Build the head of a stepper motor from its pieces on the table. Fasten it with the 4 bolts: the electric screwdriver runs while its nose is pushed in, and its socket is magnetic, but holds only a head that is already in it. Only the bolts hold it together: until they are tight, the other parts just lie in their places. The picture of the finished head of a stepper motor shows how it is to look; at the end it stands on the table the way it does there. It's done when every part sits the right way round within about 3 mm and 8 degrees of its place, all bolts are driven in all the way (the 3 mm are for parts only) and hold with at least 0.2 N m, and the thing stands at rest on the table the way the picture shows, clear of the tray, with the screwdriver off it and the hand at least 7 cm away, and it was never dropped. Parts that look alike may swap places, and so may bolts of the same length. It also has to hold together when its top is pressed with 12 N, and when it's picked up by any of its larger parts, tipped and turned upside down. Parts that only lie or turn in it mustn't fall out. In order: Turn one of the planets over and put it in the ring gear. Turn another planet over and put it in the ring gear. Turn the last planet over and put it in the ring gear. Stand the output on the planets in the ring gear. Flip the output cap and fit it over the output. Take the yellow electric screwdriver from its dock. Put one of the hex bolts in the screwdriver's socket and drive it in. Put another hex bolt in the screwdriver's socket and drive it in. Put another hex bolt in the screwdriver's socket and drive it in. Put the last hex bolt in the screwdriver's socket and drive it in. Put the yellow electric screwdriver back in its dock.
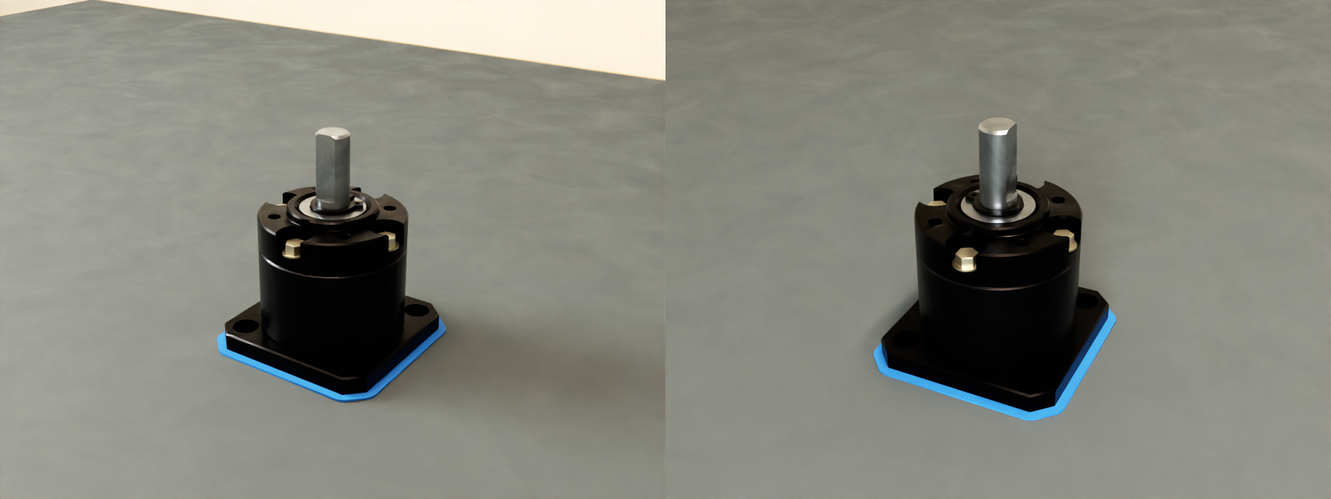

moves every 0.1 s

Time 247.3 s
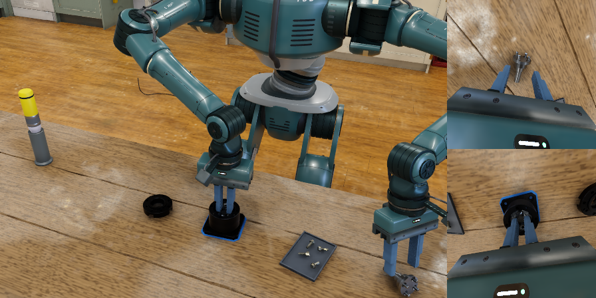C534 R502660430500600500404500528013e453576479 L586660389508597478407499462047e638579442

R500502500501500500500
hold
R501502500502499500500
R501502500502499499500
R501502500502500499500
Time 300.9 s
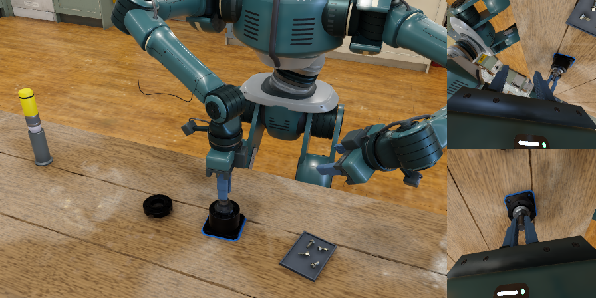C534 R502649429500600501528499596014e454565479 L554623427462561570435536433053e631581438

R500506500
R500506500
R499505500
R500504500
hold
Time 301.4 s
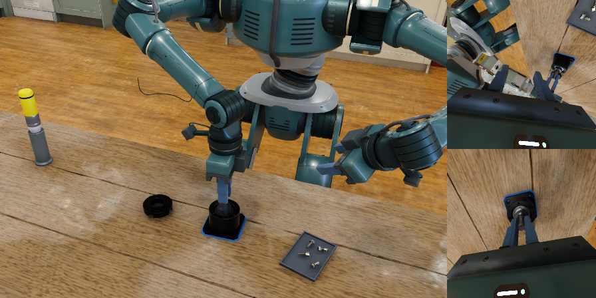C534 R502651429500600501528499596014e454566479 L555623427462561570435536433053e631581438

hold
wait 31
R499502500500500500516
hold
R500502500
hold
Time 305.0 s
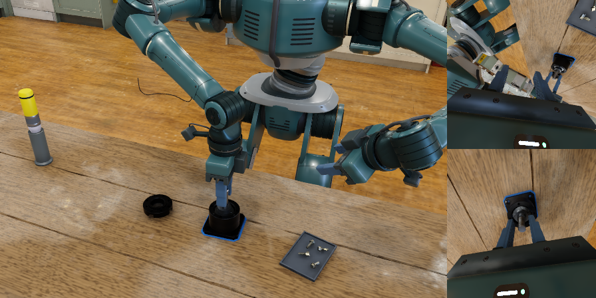C534 R502652429500600501528499596030e454567479 L554623427462561570435536433053e631581438

hold
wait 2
R500498500
R500494501
R500488500
R500483500
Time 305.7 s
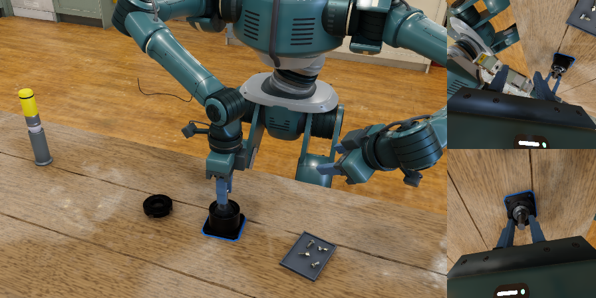C534 R502650430500600501528499596030e454565479 L554623427462561570435536433053e631581438

R500483500
R500485500
R499491500
hold
R500499500
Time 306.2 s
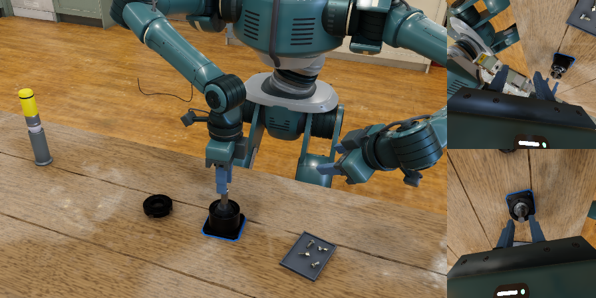C534 R502643430500600501528499596030e453562480 L554623427462561570435536433053e631581438

hold
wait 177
R499500500500501500540
R496502501500503500540
R490504503500506500540
R483507506500511500540e489497507
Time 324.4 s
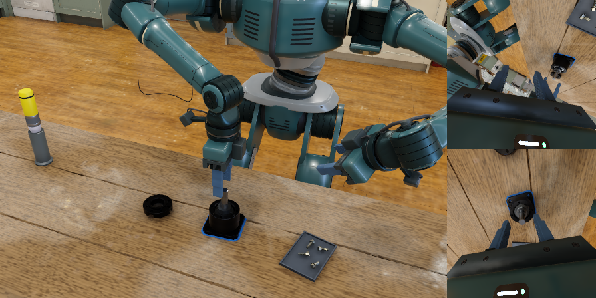C534 R500644430500600501532499595053e452562481 L555623427462561570435536433053e631581438

R478509508500515500533
R472510509499518500500
R470511510500519500500
R468512511500520500500
R468512511500520500500
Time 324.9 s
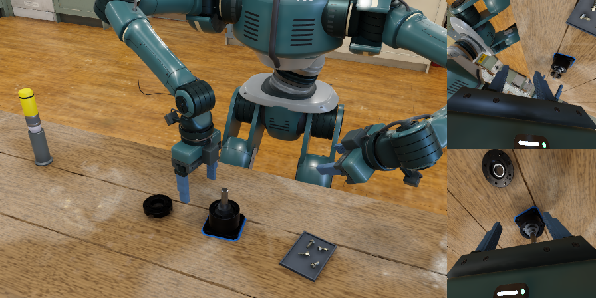C534 R486649435500600500560500580086e442562487 L554623427462561570435536433053e631581438

R468512511500520500500
R469511511500520501500
R469511510500520501500
R470511509500519500500
R474513510500517500500
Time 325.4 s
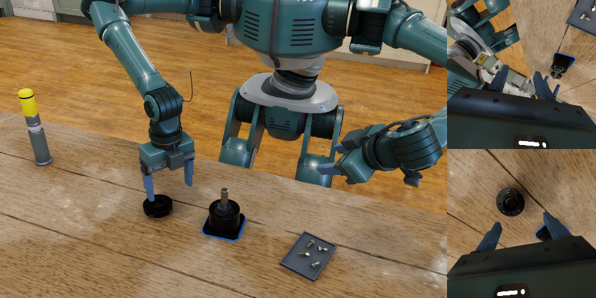C534 R470655440500600500584500554086e433563495 L555623427462561570435536433053e631581438

R480515509500514500500
R487515506500509500500e491513507
R492514502500505500500
R496510501
R499506500
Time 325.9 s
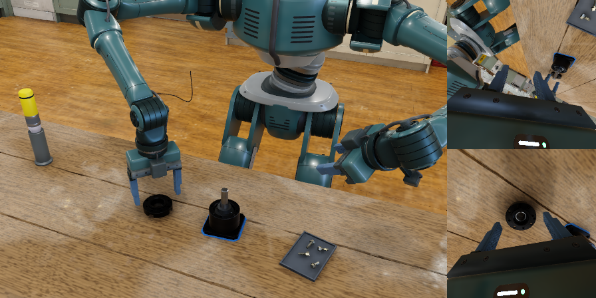C534 R463662443500600500591500541086e429568498 L554623427462561570435536433053e631580438

hold
R500500500500501500500
hold
R500500500500500500500
hold
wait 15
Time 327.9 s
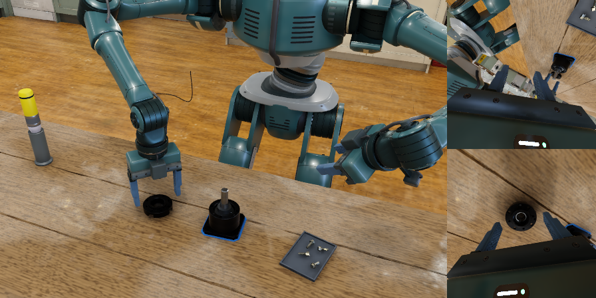C534 R463663443500600500592500540086e429568498 L554623427462561570435536433053e631581438

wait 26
R500501500
R500504500
R499508500
R499512500
R500513500
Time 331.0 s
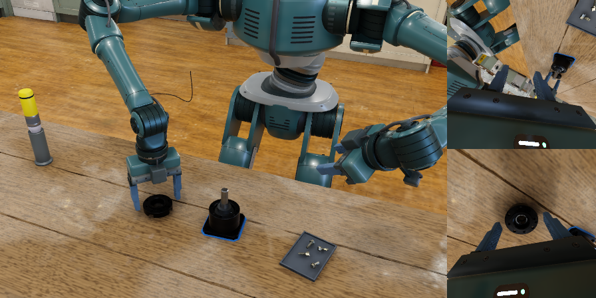C534 R463666443500600500592500540086e430570497 L554623427462561570435536433053e631580438

R500511500
R500508500
hold
R500502499
hold
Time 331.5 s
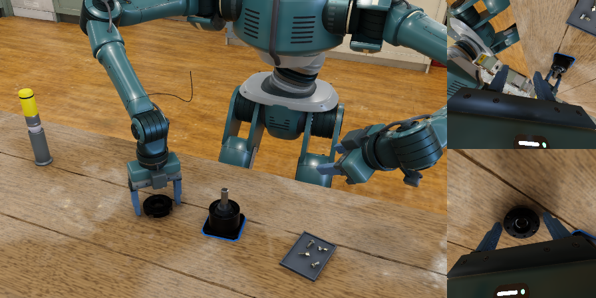C534 R463669442500600500592500540086e430573496 L554623427462561570435536433053e631580438

R500500500
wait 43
R500500500500500500469 L499500500500500500534
L497500501501498500500
L494500502503495500500
L490500505506490501500
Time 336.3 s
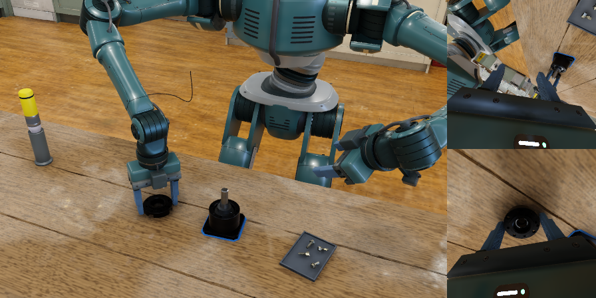C534 R463669443500600500592500540069e430573496 L553623427460559570437537432071e631581438

L486499507508487501500
L482499507510485501500
R500499500 L480499507511484502500
R501496500 L480499508512484502500
R501490499 L480498508512484502500
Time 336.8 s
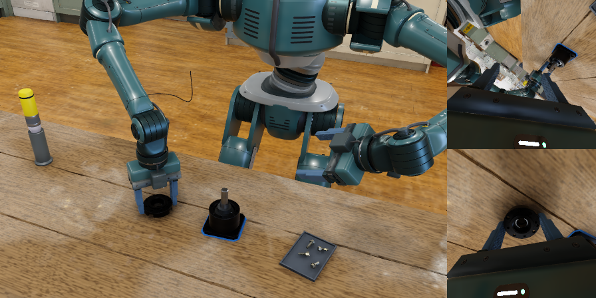C534 R463669443500600500592500540069e430572496 L544622431441546566455549425087e635584440

R502484499 L480498508513485502500
R503479500499498498500 L481498507514485502500
R505479501498495495500 L481498507514486503500
R508481501496493492500 L481498506514486503500
R512485500494490489500 L481498506515486503500
